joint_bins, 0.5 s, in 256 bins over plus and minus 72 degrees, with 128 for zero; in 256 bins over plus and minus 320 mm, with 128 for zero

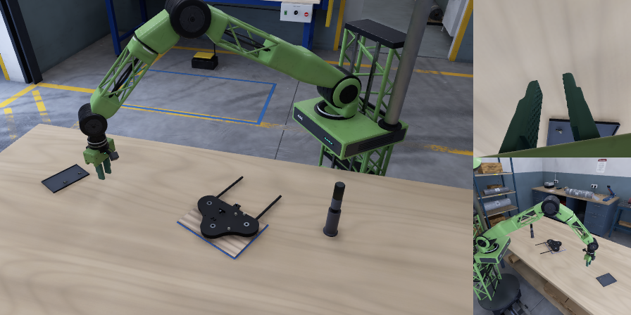R joints 5 57 81 -2 41 42, 1008 -89 51, 2 -3 -100, 72 70 0, 27. Torso joints 640. Base. Camera 1030 1103 923, -34 -73 -59, -91 42 0

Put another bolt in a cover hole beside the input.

132 134 112 125 140 193 67 128 128 128 128
